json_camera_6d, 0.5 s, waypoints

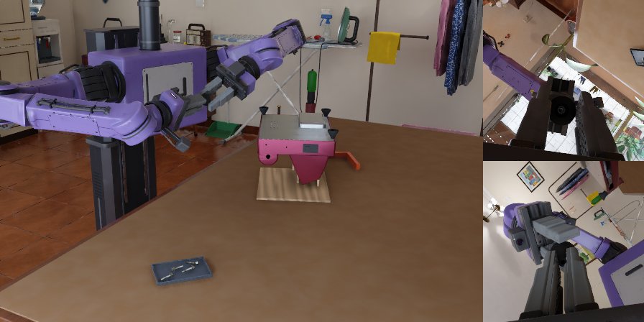R -105 -140 1279, 58 -29 76, -40 71 58, 9. L -83 -149 1312, -71 61 -37, 70 64 -30, 28. Base. Camera 587, 1 -94 -33
{"right": {"position": [-0.105, -0.140, 1.279], "rotation": [0.710, 0.638, -0.297, -0.399, 0.712, 0.578], "gripper": 0.009}, "left": {"position": [-0.083, -0.149, 1.312], "rotation": [-0.056, 0.467, 0.882, 0.705, 0.644, -0.297], "gripper": 0.028}, "base": [0.000, 0.000, 0.000]}

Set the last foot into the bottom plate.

{"right": {"position": [-0.105, -0.140, 1.279], "rotation": [0.710, 0.638, -0.297, -0.398, 0.712, 0.578], "gripper": 0.023}, "left": {"position": [-0.083, -0.149, 1.312], "rotation": [-0.056, 0.468, 0.882, 0.705, 0.644, -0.297], "gripper": 0.024}, "base": [0.000, 0.000, 0.000]}
